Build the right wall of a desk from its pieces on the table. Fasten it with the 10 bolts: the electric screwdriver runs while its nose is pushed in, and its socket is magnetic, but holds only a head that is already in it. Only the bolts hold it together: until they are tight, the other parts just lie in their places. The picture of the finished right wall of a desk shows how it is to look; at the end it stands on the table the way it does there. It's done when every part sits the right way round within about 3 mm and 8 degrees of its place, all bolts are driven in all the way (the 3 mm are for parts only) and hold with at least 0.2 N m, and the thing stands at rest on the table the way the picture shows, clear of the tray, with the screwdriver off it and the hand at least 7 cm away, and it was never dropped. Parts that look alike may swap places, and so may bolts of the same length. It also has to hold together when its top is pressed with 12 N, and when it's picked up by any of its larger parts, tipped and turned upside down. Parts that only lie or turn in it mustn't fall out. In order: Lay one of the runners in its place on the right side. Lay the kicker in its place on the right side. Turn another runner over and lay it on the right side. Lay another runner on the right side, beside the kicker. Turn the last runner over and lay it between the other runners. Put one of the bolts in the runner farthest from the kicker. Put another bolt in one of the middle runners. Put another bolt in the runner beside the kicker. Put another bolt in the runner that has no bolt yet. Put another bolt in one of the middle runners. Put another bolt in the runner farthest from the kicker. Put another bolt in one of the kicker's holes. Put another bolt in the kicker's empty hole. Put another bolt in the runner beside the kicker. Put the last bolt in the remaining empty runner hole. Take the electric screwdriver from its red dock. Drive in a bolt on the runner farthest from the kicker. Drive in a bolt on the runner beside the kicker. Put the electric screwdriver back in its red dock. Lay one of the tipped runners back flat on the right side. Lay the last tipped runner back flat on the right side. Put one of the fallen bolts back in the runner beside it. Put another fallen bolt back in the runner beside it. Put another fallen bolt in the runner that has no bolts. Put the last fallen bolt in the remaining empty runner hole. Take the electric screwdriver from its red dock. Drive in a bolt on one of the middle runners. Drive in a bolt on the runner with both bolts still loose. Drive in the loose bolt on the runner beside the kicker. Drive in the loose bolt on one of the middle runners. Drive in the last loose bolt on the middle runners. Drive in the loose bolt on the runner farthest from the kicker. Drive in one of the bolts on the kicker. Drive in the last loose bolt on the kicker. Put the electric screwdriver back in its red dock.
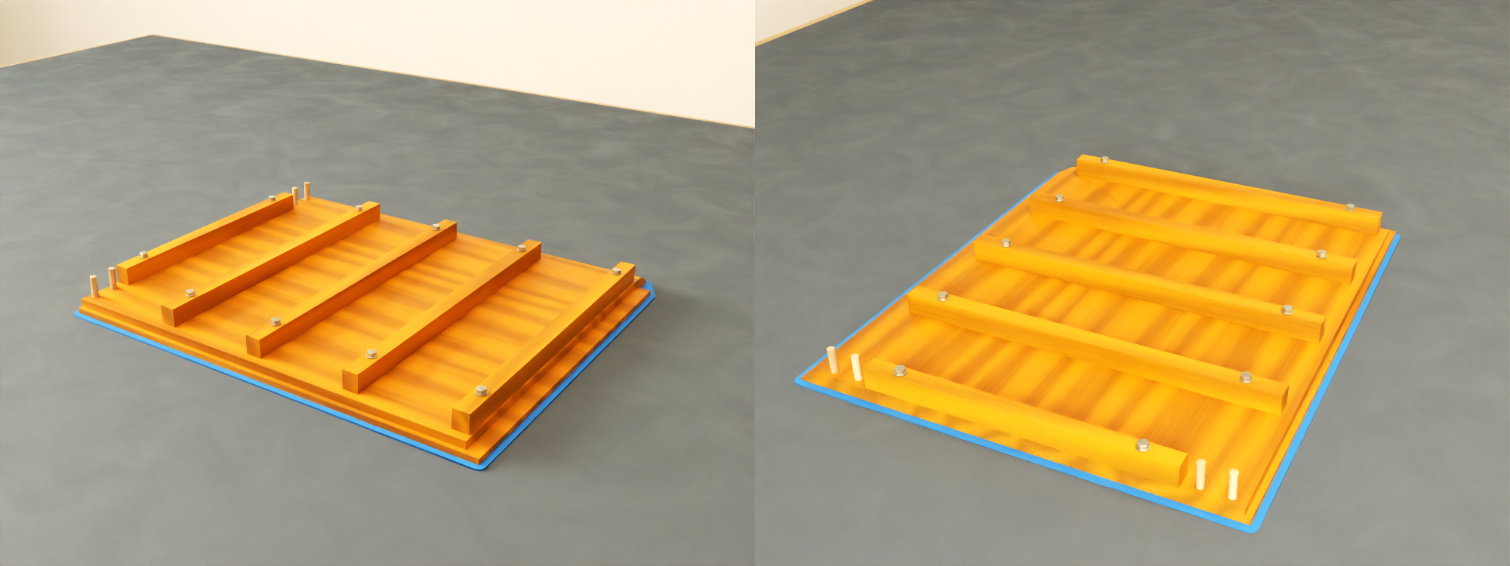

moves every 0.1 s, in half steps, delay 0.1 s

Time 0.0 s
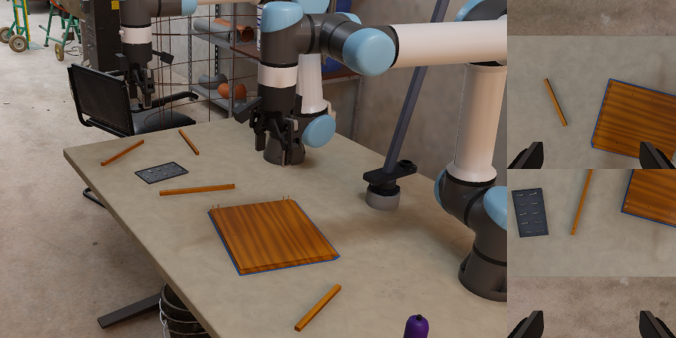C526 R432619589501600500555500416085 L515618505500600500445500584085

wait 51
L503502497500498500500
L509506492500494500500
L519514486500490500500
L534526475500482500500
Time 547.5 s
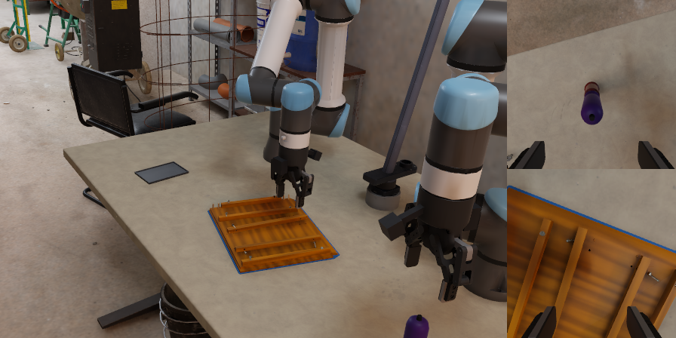C526 R532673562500600501560501420073 L571628416500600500469500595083

R512490447499536499506
R510492454500530500500
R507494462500524500500
R503494470499518499500
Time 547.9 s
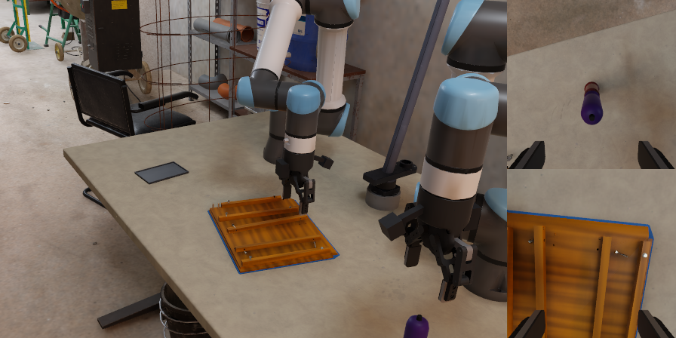C526 R534671551500600501538501407083 L571628416500600500469500595083

R503498482499512499500
hold
R500500500
hold
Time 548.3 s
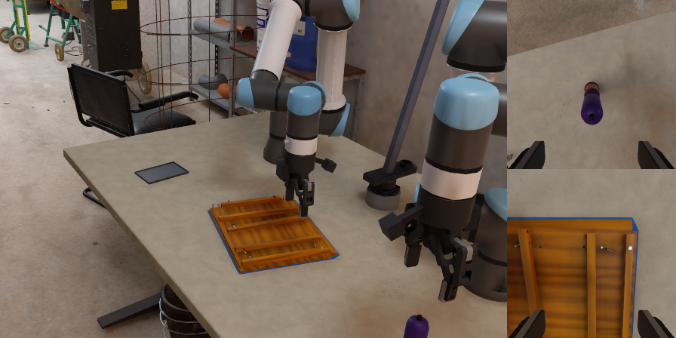C526 R534671548500600500531500405083 L571628416500600500469500595083

hold
R500500500
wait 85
R500500500500500500495
R495506497
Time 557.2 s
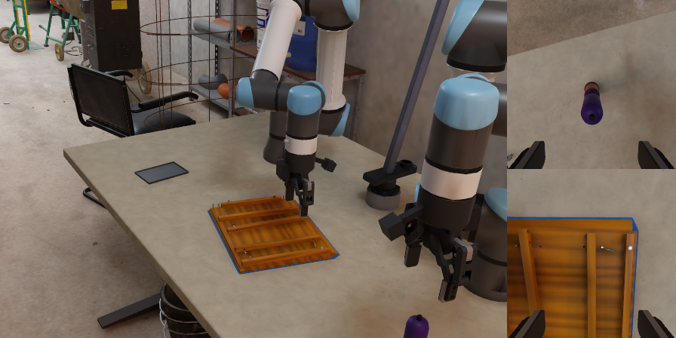C526 R534671548500600500531500405083 L571628416500600500469500595083

R486512494500500500480
R472524490
R460536485500500500477
R450548483
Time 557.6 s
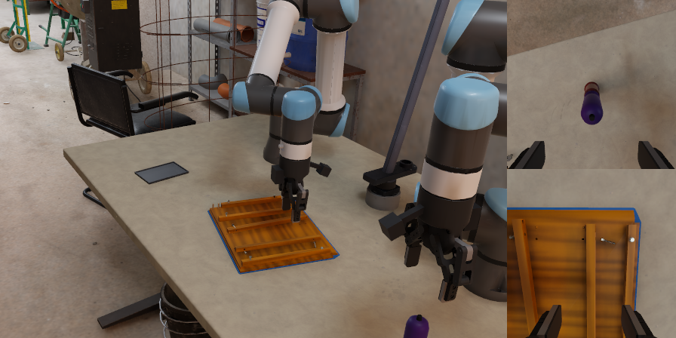C526 R530675546500600500531500405049 L571628416500600500469500595083

R449554481499500501487
R454552485
R467548490
R481542493
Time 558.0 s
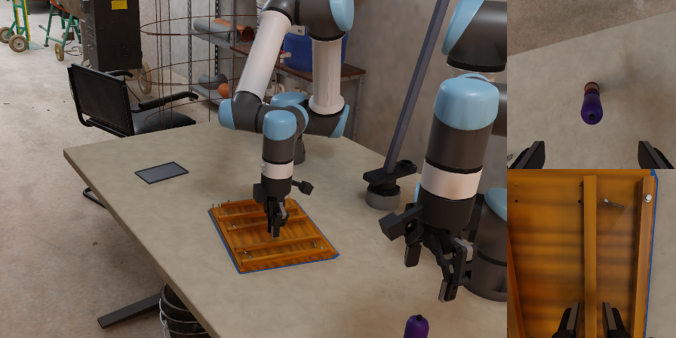C526 R520686543500600500531500405022 L571628416500600500469500595083

R493536498
R497524500
R500516500
R501506501500500500503
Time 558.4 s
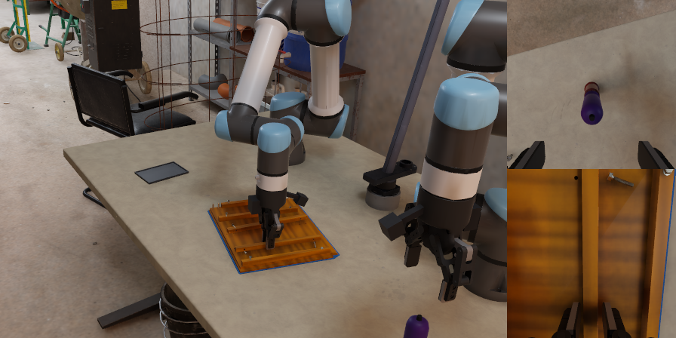C526 R518693542500600500531500405022 L571628416500600500469500595083

R501502501500500500503
R500500500500500500495
R500500500500500500475
hold
hold
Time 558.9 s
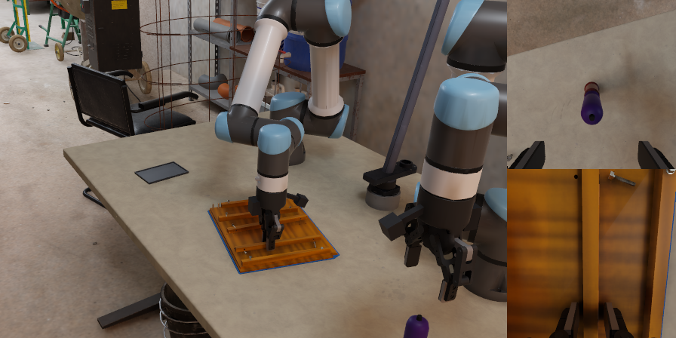C526 R518693542500600500531500405025 L571628416500600500469500595083

hold
hold
hold
hold
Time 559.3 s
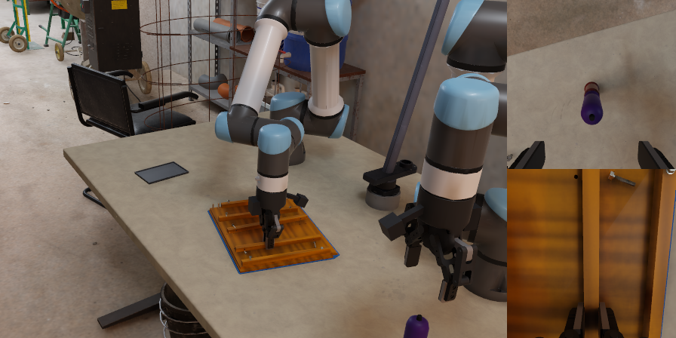C526 R518693542500600500531500405012 L571628416500600500469500595083

hold
hold
hold
hold
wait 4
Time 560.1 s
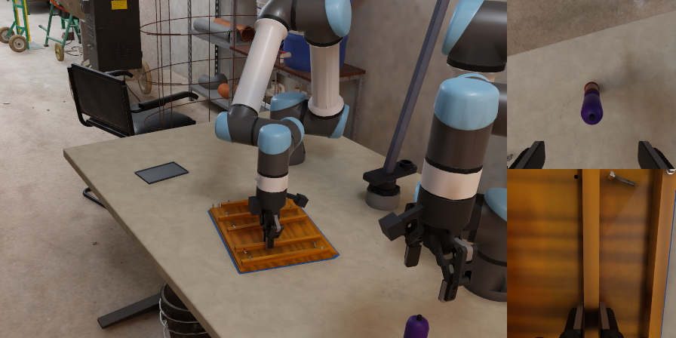C526 R518693542500600500531500405012 L571628416500600500469500595083

hold
hold
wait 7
R500496500 L498502507
R500490500 L496504517503500500500
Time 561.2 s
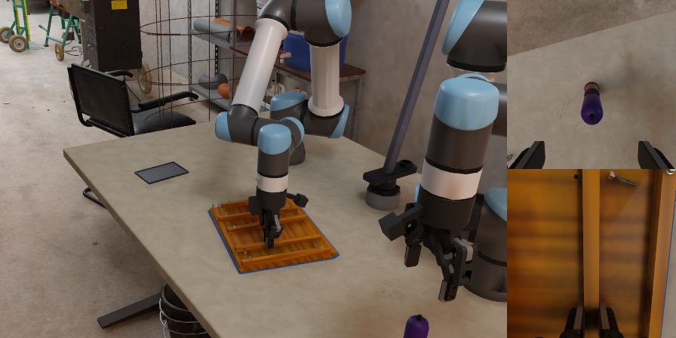C526 R518693542500600500531500405012 L571628416500600500469500595083

R499478501497500500500 L491506535505500503500
R497468505496500498500 L484510557508500503500
R497462511489500497500 L477514577511500503494
R495462518483500493500 L476518588514500504500
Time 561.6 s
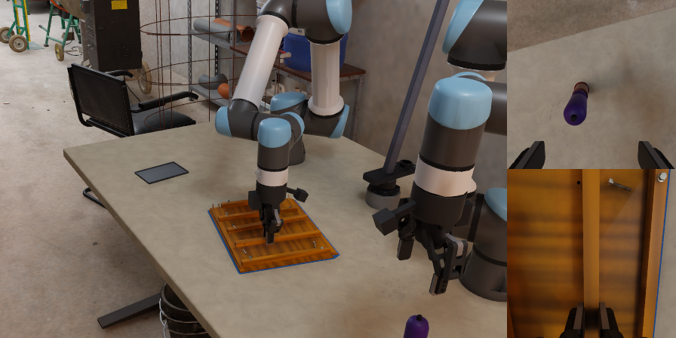C526 R518689543500600498531498405012 L569629424498600504469496595083

R492464524476500492500 L477518595515500505496
R493468528471500488500 L477520598517500507500
R492470531468500488500 L476520596517500507496
R491470532465500488500 L473520599517500507500
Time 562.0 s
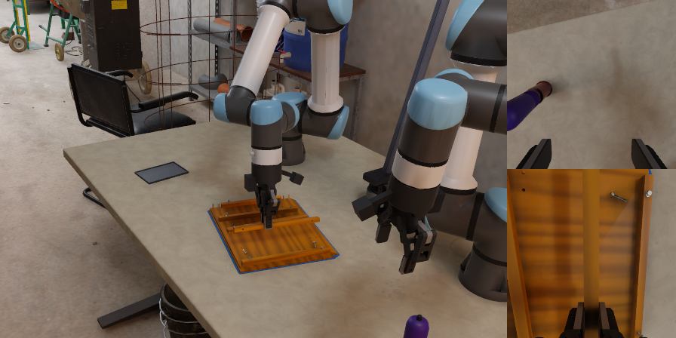C526 R516681548506598481530480407012 L564633444495599514469485594074

R491470532465500488500 L473520599515500505496
R492470531468498488500 L473520599515500505500
R492472531468498488500 L473520599517500507496
R490472531468500488500 L474518598517500507500
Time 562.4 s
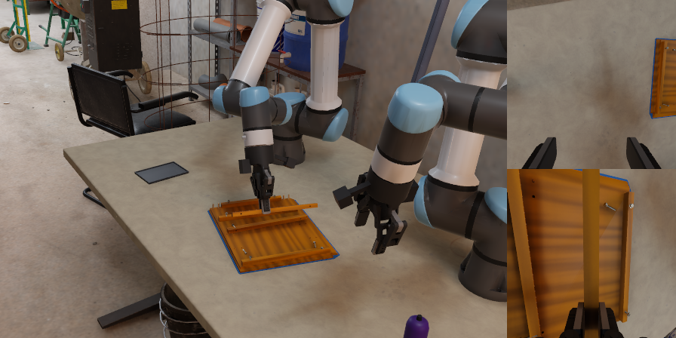C526 R515674555514589457528455415012 L559638466491596525470473592066

R491474529469500490500 L477518595515500505496
R491476526472500490500 L477520595515500505500
R494484521479500492500 L476522593517500507495
R496488514486498494500 L476522596517500507500
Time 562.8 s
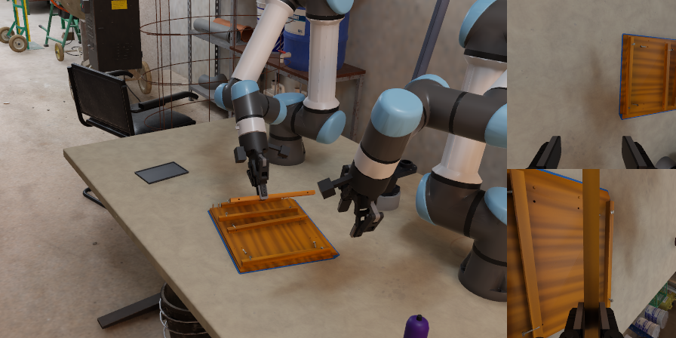C526 R513668561519576438524435428012 L554642487488593536471462588058

R497494505493498495500 L476520596517500507496
L477518595517500507500
L476520596517498507496
L473520596517498507500
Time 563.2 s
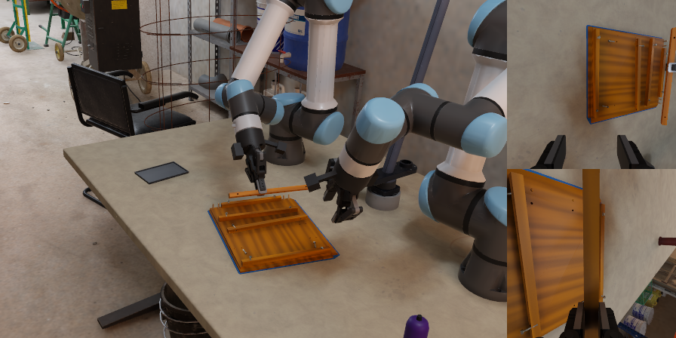C526 R512667563522571433522429433012 L549647508485587547473451583050

L473518596517500507496
L473516596517500507500
L473516596517500507496
L472516597515498508500
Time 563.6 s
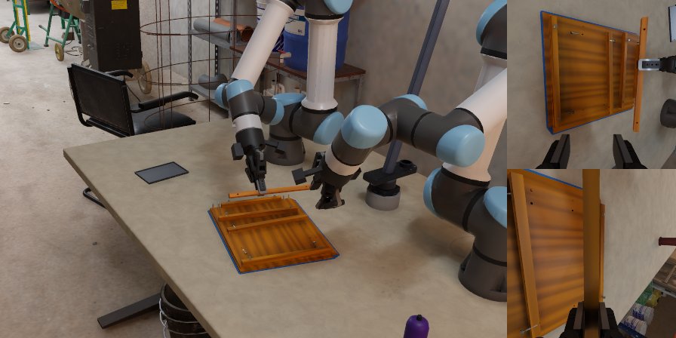C526 R512667563522571433522429433012 L543651530482581556475441577042

L475516592515498508496
L478514584514500506500
L483512568512500505500
L489508545510498505500
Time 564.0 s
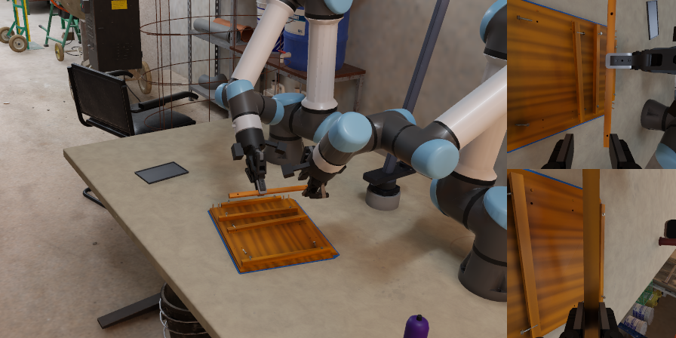C526 R512667563522571433522430433012 L538655550479574564477433570035

L493504522
L495502507
hold
hold
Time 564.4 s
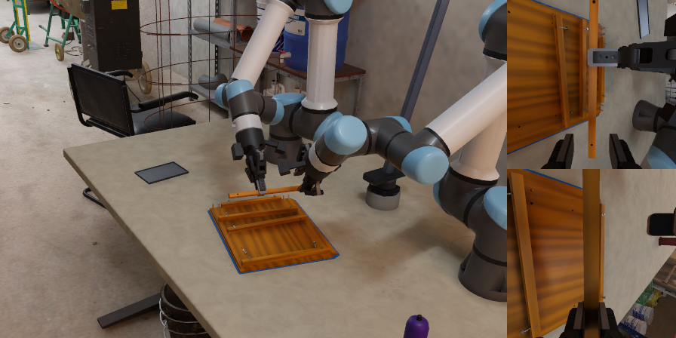C526 R512667563522571433522429433012 L537656556478571567478429567035

hold
hold
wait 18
L497504503
L493508507
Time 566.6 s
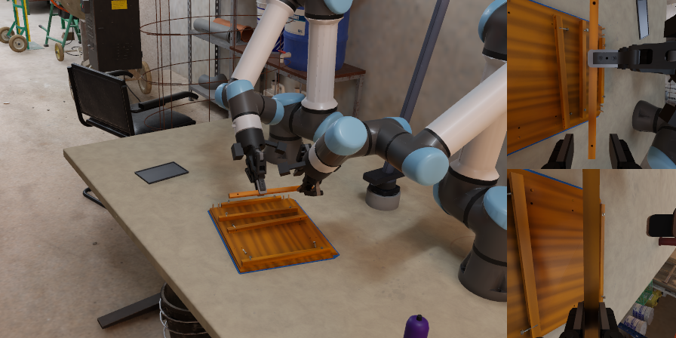C526 R512667563522571433522429433012 L536656556477571567478429567035

L488518513
L483526520500500500503
L480530526
L477530528501500501492
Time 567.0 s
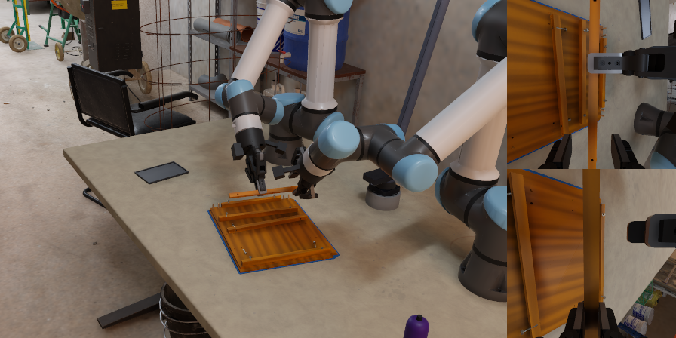C526 R512667563522571433522429433012 L533660560478571567478429567038

L480526526
L488522519
L494514514
L497508505
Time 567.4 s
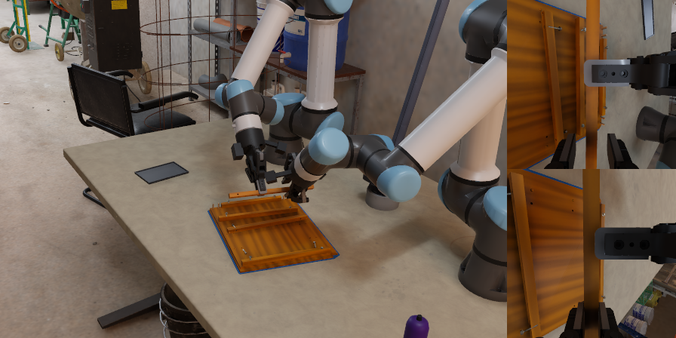C526 R512667563522571433522429433012 L530666565478571567478429567031

L499504501500500500500
hold
hold
L500500500500500500469
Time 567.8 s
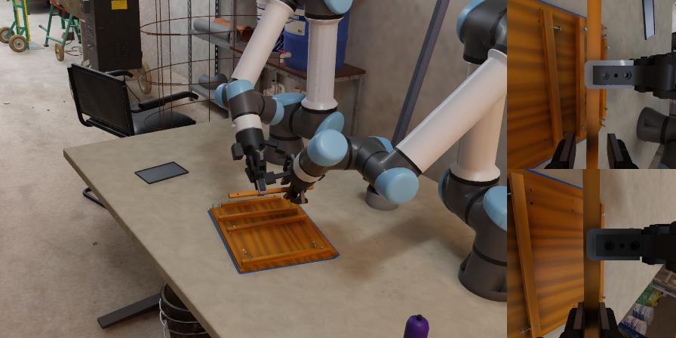C526 R512667563522571433522429433012 L529666565478571567478429567031

hold
hold
hold
hold
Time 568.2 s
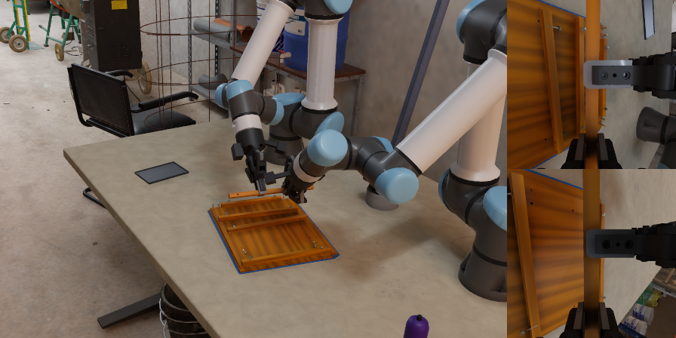C526 R512667563523571433522429433012 L529666565478570567478429567010

L500500500
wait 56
R500500500499502501524
hold
hold
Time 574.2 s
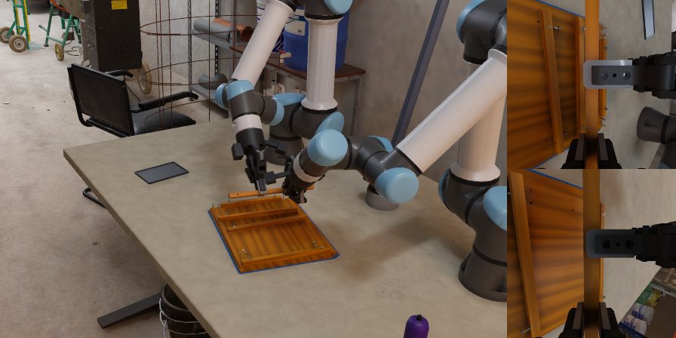C526 R512667563522571433522429433026 L530666565478571567478429567010

R501500501500500500500
hold
R498496504
R495488510
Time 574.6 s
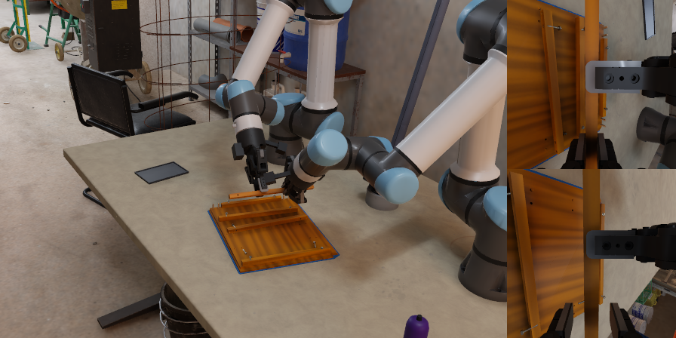C526 R513667563522571433522429433036 L529666565478571567478429567010

R492478521
R487468530500500500505
R481464541503500500500 L501502499497500500500
R474464552507500502500 L502506496493500498500
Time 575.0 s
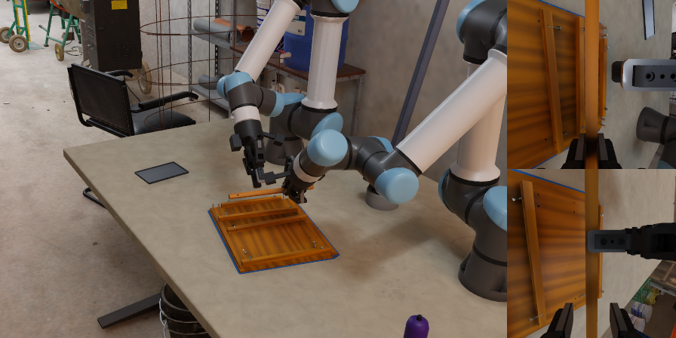C526 R510661569522570432522429433041 L530666565478571567478429567010

R464470562511500503500 L502512490485500495500
R452478569515500505505 L502516485478500493500
R446488572518500505500 L505522482472500490500
R443494575521500506506 L506526479468500488500
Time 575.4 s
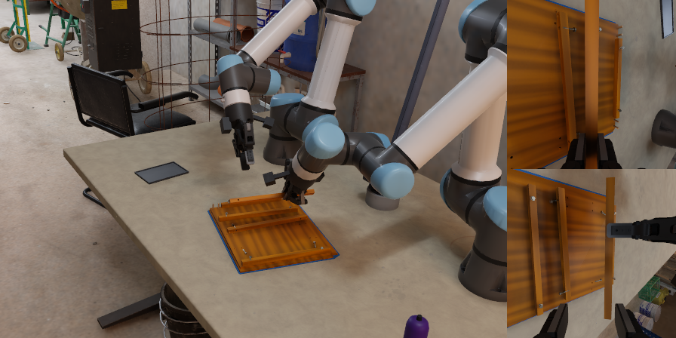C526 R502656582520576438524435428046 L530669563481579558475439575010

R441496579522500507500 L506528476467500490500
R440498580524498508505 L506526476467500490500
R441498579524498508500 L506526479464500489500
R440496577522500507505 L506526479464500489500
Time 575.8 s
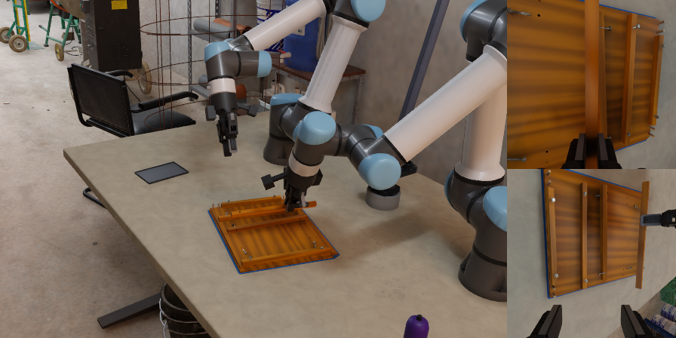C526 R490655599516585449527447420057 L531675558488592537471461587010

R439496579522500507500 L506526476465500488500
R439498579524500506505 L506524476467500490500
R440496577524500508500 L504522480469500490500
R439496579524500508505 L504520483474500491500
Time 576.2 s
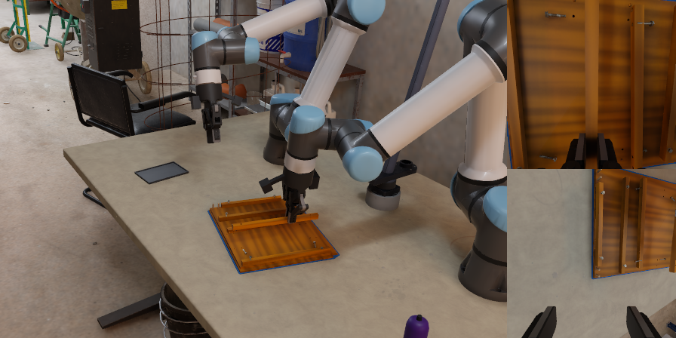C526 R477654616512592463529461413066 L532681553495599513470486594010

R437496577522500507500 L502514487481500493500
R437498577522500507505 L502508493487500498500
R437498577522500507500 L500504497493500498500
R439500576522500507504
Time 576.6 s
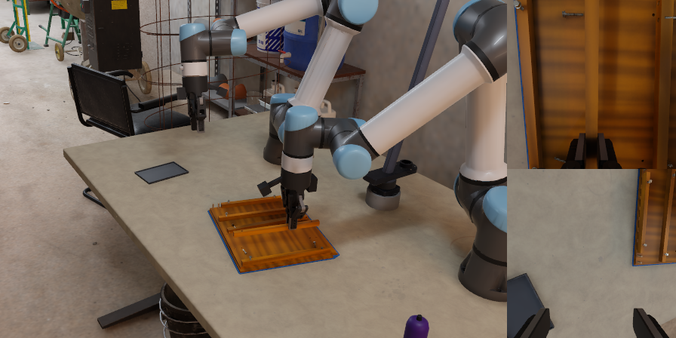C526 R464653633507597477531476408076 L533684551499600501469499595010

R437498577522500507500 L500500500
R437498574522500507504
R443496569522500507500
R453496558518500505500
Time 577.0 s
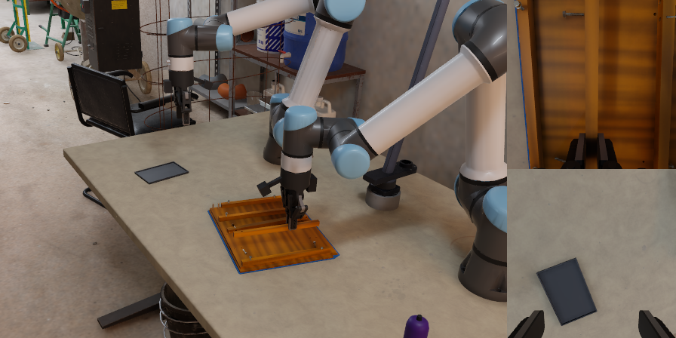C526 R451653649503600491532491406084 L533684551500600500469500595010

R465496542512500505500
R477500528510500505500
R488500513
hold
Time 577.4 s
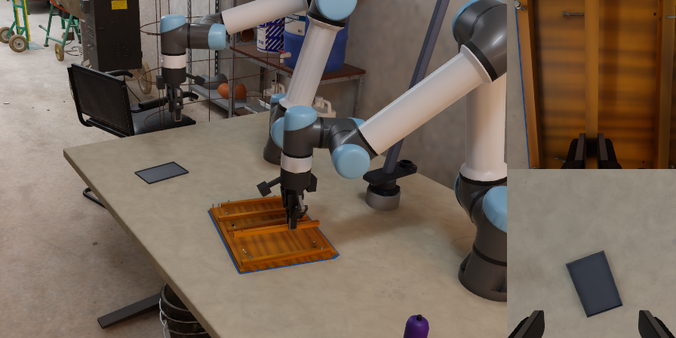C526 R445652657500600499532499405084 L533684551500600500469500595010

R499500501
hold
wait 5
L500502500
L501506499
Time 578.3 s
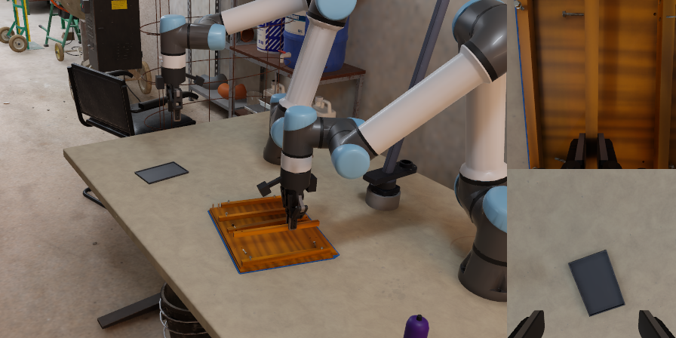C526 R445652658500600500532500405084 L533684551500600500469500595010

L501514499
L500526500
L501534501
L501532501
